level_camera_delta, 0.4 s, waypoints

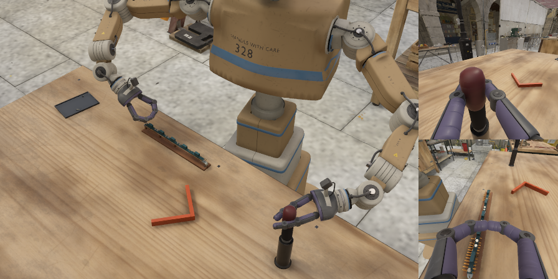R -207 1068 1294, 71 51 -49, -57 0 -82, 0, tips 0 -7 129, 0 4 130. L 166 983 805, -98 12 -14, -14 -1 99, 7, tips 0 -14 147, 0 -38 157. Base. Camera 1178, -1 67 74, 100 1 0

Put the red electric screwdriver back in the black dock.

R500500500500500500500t500502499i500496498 L500500500500500500499t500518505i500498499 B500500500
